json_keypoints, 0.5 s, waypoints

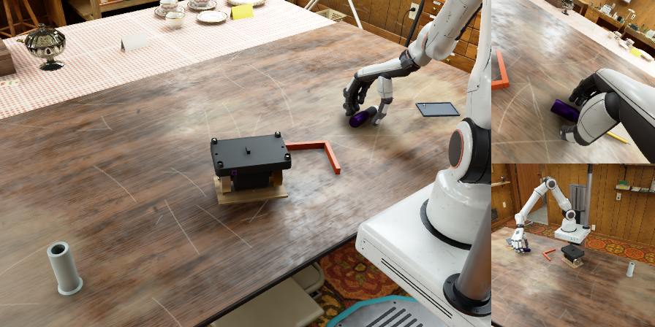R 537 -213 27, -4 21 -98, 98 20 1, 65, tips 21 23 177, 30 109 178, 6 110 178, -17 111 173, -39 112 155. Camera -271 785 766, 66 -46 -60, -58 -82 0
{"arm": {"points": [541.7, -238.7, 144.6, 495.5, -221.5, 27.2, 578.6, -204.4, 27.7], "thumb": [21.2, 23.4, 176.6], "index": [29.8, 108.9, 178.2], "middle": [5.9, 110.2, 177.9], "ring": [-17.3, 110.5, 172.5], "little": [-38.7, 112.4, 155.1]}}

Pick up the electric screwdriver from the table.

{"arm": {"points": [542.3, -239.0, 142.5, 503.5, -219.9, 25.4, 570.6, -206.0, 25.5], "thumb": [21.2, 32.3, 176.7], "index": [29.8, 101.3, 177.9], "middle": [5.9, 102.7, 178.0], "ring": [-17.3, 105.5, 172.5], "little": [-38.7, 108.2, 155.1]}}
